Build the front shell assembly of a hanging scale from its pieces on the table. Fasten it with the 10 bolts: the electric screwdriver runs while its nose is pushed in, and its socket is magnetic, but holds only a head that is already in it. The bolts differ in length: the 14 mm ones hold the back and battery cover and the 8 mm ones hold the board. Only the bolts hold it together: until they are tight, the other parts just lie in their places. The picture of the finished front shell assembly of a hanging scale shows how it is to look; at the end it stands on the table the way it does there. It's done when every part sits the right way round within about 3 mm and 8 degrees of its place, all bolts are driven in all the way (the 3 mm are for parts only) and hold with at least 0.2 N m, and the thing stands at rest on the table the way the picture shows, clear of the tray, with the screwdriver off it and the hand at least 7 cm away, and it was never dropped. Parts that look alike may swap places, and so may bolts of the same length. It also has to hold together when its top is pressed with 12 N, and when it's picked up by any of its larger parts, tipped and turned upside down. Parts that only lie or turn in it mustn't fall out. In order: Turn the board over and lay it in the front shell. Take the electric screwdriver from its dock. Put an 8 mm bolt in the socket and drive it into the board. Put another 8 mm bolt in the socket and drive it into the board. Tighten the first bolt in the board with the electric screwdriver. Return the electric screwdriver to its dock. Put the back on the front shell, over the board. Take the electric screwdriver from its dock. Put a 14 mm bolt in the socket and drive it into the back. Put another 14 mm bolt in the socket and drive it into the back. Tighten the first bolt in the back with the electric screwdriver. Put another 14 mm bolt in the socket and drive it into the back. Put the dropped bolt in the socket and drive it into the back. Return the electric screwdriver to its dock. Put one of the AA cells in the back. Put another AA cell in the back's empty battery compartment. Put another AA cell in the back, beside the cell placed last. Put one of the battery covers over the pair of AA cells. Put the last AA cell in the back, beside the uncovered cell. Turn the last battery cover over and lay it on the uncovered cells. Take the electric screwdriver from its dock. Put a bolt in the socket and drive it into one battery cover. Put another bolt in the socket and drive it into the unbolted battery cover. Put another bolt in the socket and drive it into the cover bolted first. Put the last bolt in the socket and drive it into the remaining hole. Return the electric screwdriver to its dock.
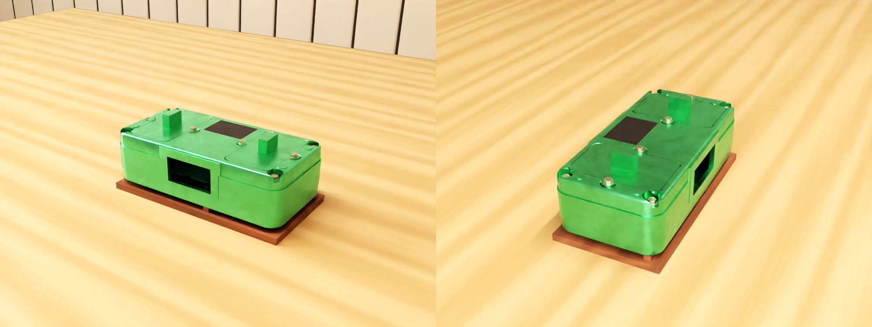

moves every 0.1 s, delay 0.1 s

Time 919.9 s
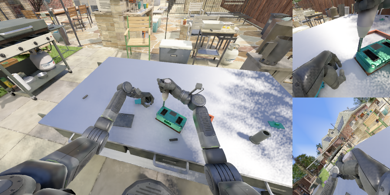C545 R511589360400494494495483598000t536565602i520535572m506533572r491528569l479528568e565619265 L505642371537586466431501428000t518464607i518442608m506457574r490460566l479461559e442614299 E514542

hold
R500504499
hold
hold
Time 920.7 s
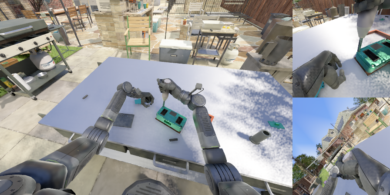C545 R511589360400494494495483598000t536565602i520535572m506533572r491528569l479528568e565619265 L505642371537586466431501428000t518464607i518442608m506457574r490460566l479461559e442614299 E514542

hold
R500504499
hold
Rt498509494
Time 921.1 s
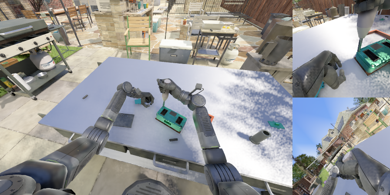C545 R511589360400494494495483598000t536565603i520535572m506533572r491528569l479528568e564619265 L505642371537586466431501428000t518464607i518442608m506457574r490460566l479461559e442614299 E514542

hold
hold
Rt497509494
R500504499
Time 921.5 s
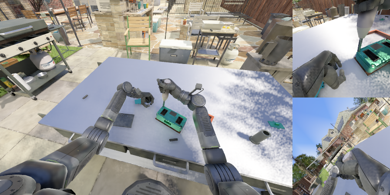C545 R511589360400494494495483598000t537565602i520535572m506533572r491528569l479528568e564619265 L505642371537586466431501428000t518464607i518442608m506457574r490460566l479461559e442614299 E514542

hold
hold
hold
hold
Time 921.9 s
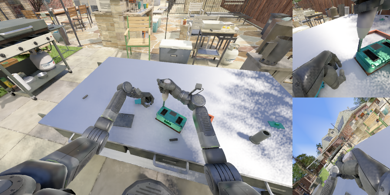C545 R511589360400495493494483598000t537565602i520535572m506533572r491528569l479527568e564619265 L505642371537586466431501428000t518464607i518442608m506457574r490460566l479461559e442614300 E514542

hold
R500504498
hold
Ri501509481
